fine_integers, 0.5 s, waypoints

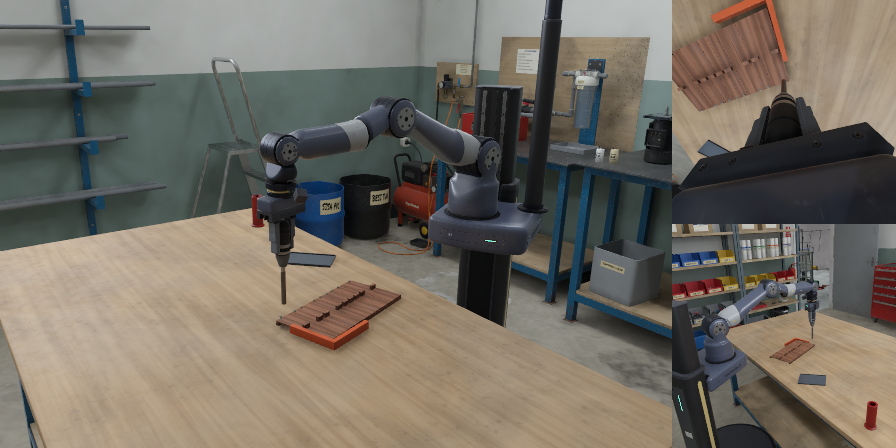R 677 -275 202, 0 0 -100, 98 -19 0, 35. Base. Camera 1768 433 660, -85 -44 -30, -46 89 0
67711,-27507,20173,24191,20017,-72,3540,0,0,0

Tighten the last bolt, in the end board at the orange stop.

67732,-28964,17498,24167,19997,-93,69,-1,-3,0
